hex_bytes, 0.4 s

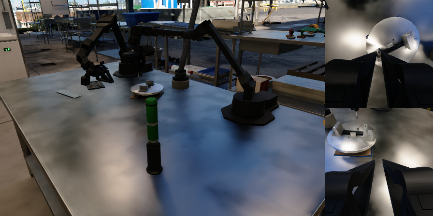R -270 345 1145, 76 56 -32, -28 -15 -95, 14. L -130 302 1157, -2 100 1, 76 1 65, 8. Camera 438, -1 40 92, 100 3 0

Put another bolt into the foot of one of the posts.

5AA5C860189D4EF6ABD018CFA199707F17F4A88FFF
